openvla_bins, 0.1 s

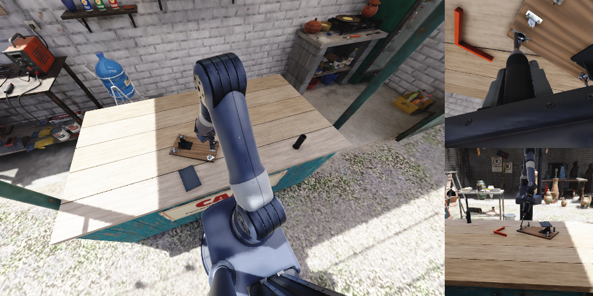R -68 -68 866, 8 11 99, -79 61 -1, 33. Base. Camera 1604, 0 -57 -82

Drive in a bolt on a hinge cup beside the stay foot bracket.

129 125 124 126 127 128 0 128 128 128
